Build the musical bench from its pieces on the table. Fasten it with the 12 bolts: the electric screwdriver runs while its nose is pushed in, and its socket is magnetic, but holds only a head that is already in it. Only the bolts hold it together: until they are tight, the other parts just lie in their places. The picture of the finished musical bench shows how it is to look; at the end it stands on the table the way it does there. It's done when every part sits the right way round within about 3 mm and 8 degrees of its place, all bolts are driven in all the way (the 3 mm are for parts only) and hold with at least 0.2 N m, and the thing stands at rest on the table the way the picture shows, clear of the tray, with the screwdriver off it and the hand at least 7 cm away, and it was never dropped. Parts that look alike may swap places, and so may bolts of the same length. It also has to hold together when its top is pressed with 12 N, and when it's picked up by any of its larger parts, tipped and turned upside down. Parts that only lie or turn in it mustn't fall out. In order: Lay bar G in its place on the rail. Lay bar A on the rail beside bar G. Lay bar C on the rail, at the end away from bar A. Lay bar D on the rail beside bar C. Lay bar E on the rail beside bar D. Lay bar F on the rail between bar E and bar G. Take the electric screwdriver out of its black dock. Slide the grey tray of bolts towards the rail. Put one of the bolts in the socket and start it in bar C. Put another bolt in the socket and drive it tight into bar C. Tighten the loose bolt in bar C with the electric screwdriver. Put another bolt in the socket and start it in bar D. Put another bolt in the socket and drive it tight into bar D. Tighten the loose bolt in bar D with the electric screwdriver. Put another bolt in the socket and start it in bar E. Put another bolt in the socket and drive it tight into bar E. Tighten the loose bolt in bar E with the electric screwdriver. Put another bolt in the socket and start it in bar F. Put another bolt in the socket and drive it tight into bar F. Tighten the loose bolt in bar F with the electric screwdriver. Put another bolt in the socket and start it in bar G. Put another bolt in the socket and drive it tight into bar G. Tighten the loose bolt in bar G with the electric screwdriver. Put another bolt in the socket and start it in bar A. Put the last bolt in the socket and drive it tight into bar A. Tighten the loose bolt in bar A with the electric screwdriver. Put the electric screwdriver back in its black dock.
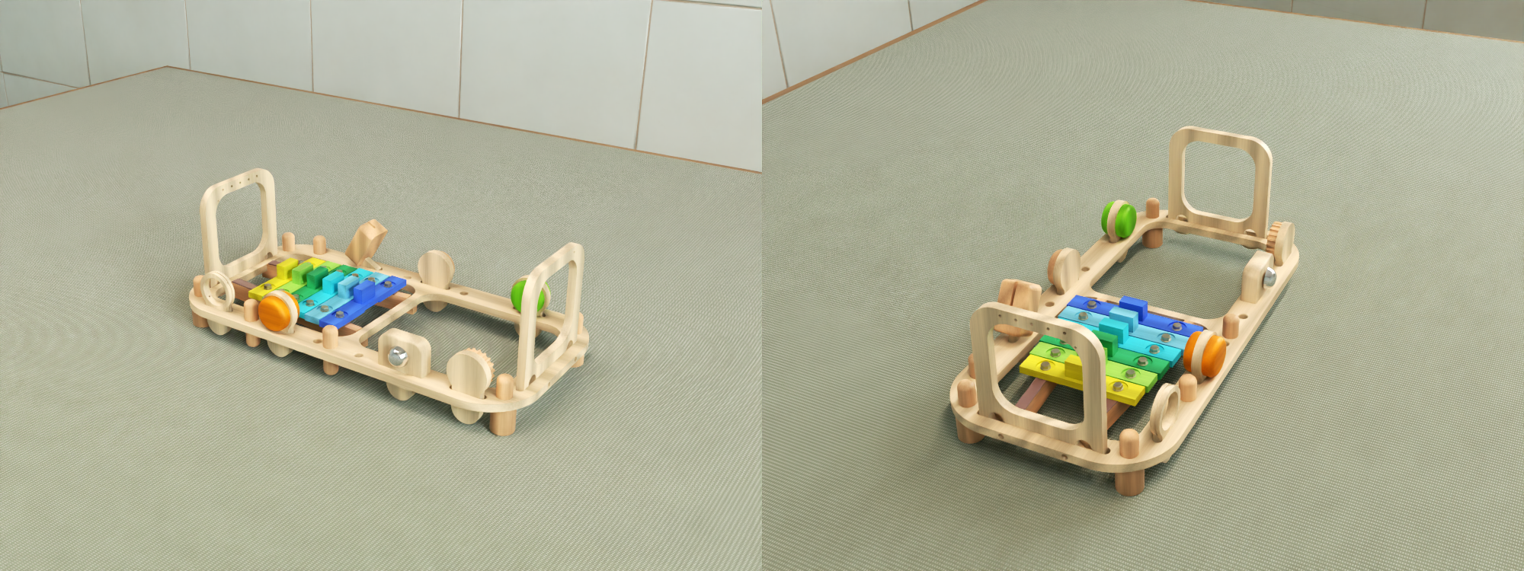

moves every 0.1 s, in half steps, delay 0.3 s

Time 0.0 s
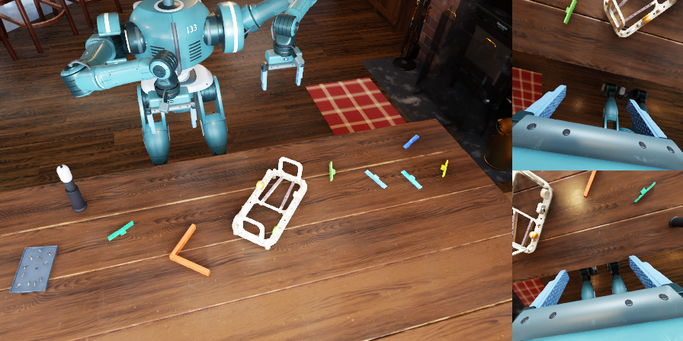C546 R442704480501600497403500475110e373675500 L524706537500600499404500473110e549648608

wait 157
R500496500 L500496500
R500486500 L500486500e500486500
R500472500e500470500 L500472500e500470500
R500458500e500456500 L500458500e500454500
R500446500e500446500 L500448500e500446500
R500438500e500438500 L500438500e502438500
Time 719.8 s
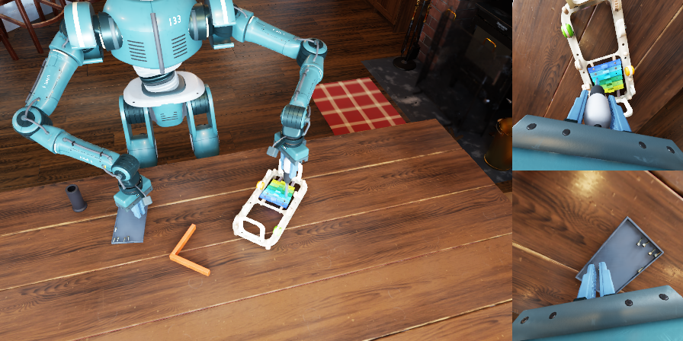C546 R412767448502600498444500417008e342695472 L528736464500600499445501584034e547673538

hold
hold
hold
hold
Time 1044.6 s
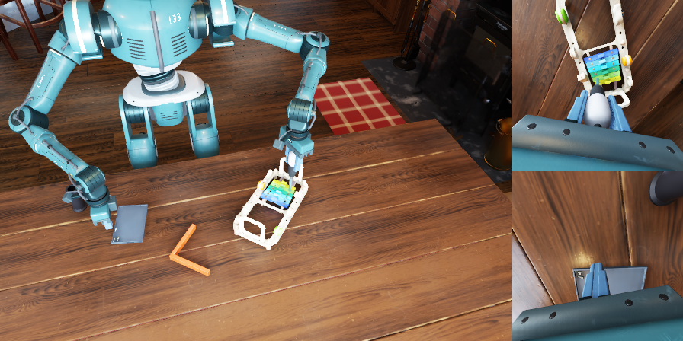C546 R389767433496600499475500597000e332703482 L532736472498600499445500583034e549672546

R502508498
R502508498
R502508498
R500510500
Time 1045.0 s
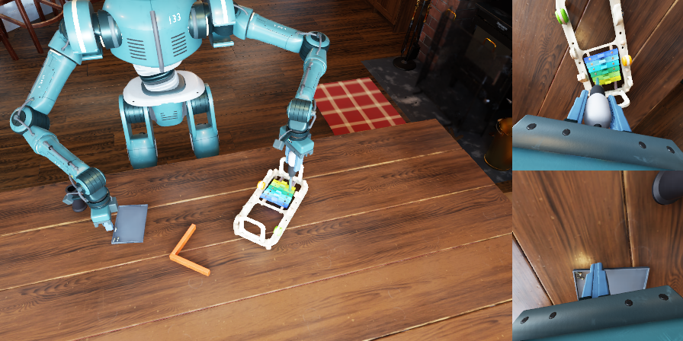C546 R389768432496600499475500597000e333703482 L532736472498600499445500583034e549672546

R500510500
R500510500
R500508498
R500500500 L500498500500500500500
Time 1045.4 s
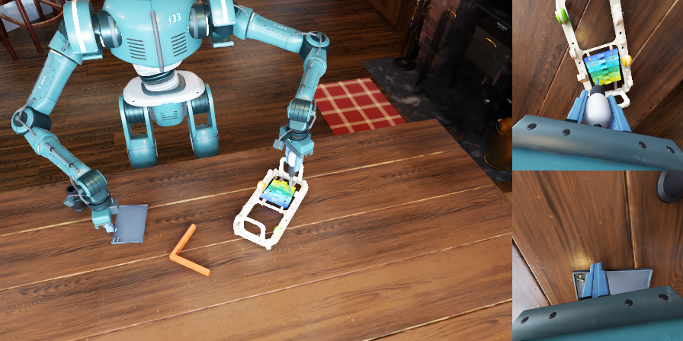C546 R389770432496600499475500597000e334704482 L532736472498600499445500583034e549672546

hold
hold
hold
hold
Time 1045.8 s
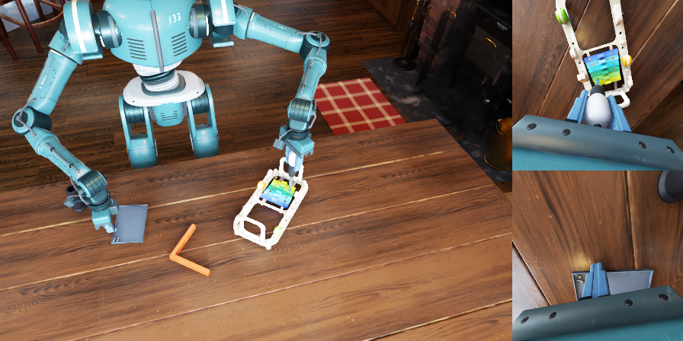C546 R389771432496600499475500597000e334704483 L532736472498600498445500583034e549672546

hold
hold
hold
hold
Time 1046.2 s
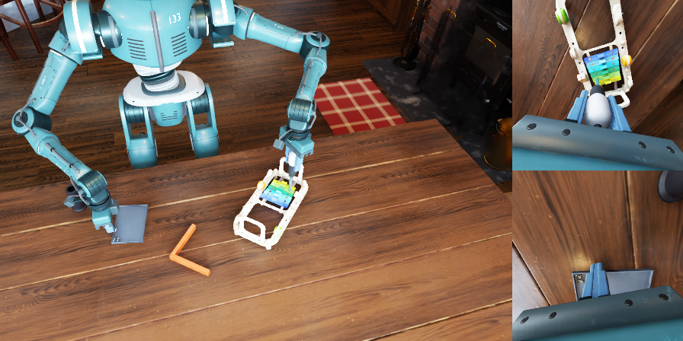C546 R389771432496600499475500597000e334704483 L532736472498600499445500583034e549672546

hold
hold
hold
hold
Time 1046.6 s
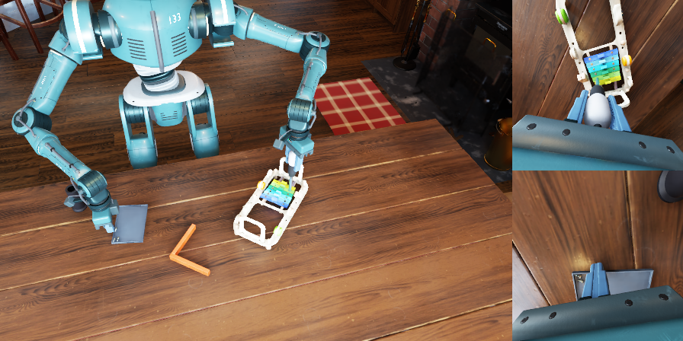C546 R389771432496600499475500597000e334704483 L532736472498600499445500583034e549672546

hold
hold
hold
hold
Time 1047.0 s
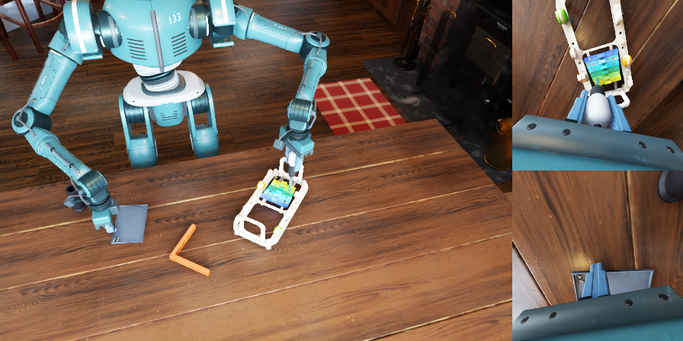C546 R389771432496600499475500597000e334704483 L532736472498600499445500583034e549672546

hold
R502498500
R507498503
R513500504
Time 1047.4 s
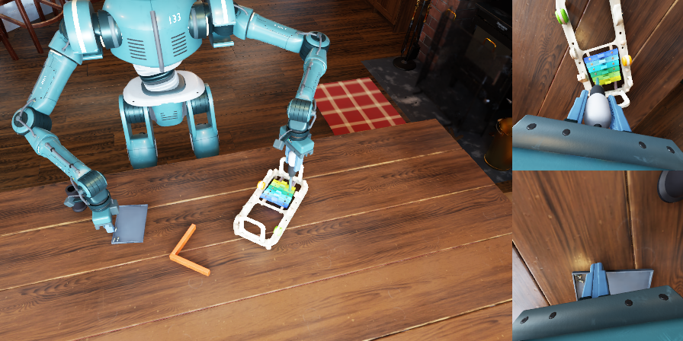C546 R389771432496600499475500597000e334704483 L532736472498600499445500583034e549672546

R515502505
R515500505
R515500505
R515500505
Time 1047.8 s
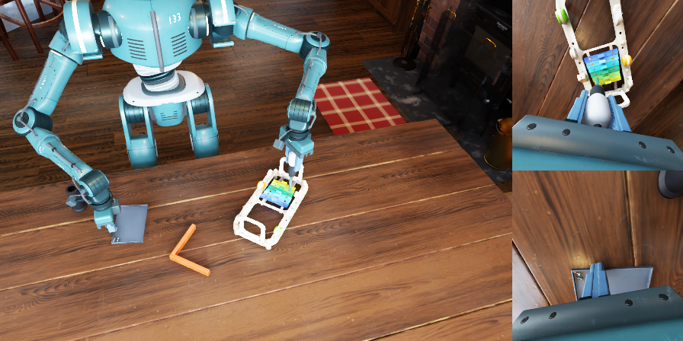C546 R391771432496600499475500597000e335704482 L532736472498600499445500583034e549672546

R515500505
R515500503
R515500503
R511500502
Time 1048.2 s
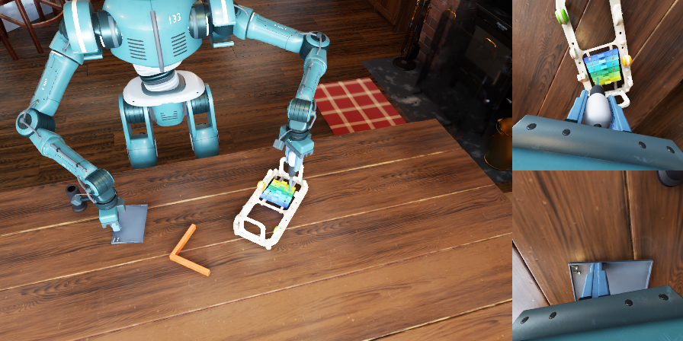C546 R394770433496600499475500597000e337705482 L532736472498600499445500583034e549672546

R509500502
R504498499
R498494500
R491488498
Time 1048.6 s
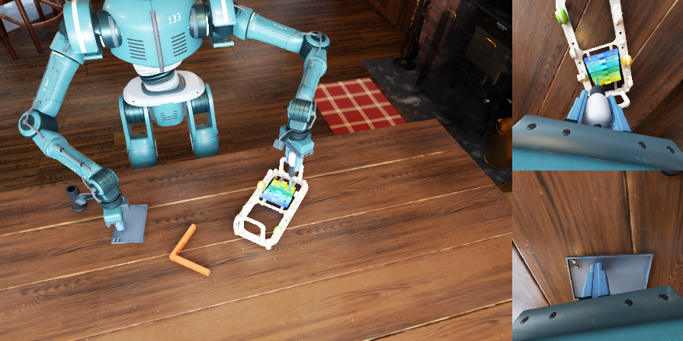C546 R397770434496600499475500597000e338706482 L532736472498600499445500583034e549672546

R483480497
R483480497
hold
hold
